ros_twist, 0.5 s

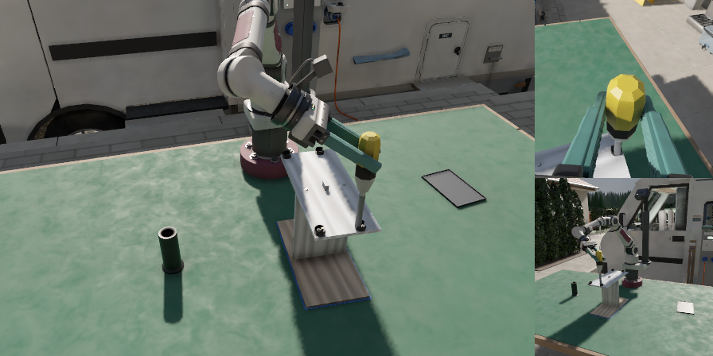R 530 20 345, 36 78 -51, 91 -42 0, 33. Camera 1079 -308 745, -78 22 -58, 27 96 0

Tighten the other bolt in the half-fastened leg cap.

twist: {linear: {x: 0.000, y: 0.000, z: -0.004}, angular: {x: 0.00, y: 0.00, z: 0.00}}
gripper: {position: 0.000}
